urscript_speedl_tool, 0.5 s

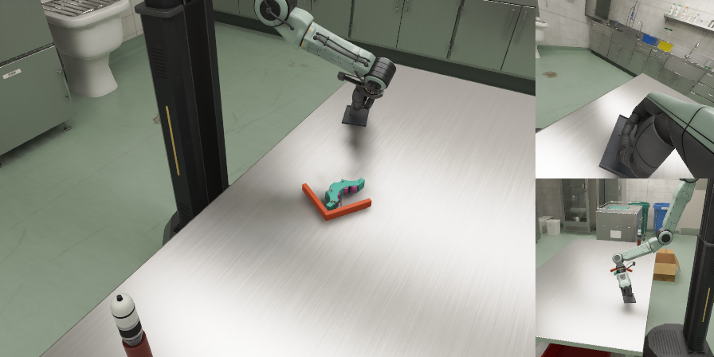R 270 767 1295, -24 96 12, 33 -3 94, 0, tips 23 49 128, 25 64 131, 8 52 83, -13 50 74. Base. Camera 1542, -1 63 78, 100 1 0

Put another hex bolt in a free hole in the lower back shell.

speedl(in_tool([0.008, -0.010, -0.014, -0.15, 0.34, 0.59]), a=5)
rq_move(255)
set_thumb([0.000, 0.000, 0.000])
set_index([0.000, 0.000, 0.000])
set_middle([0.000, 0.000, 0.002])
set_ring([0.000, -0.002, 0.005])
set_base([0.000, 0.000, 0.000])
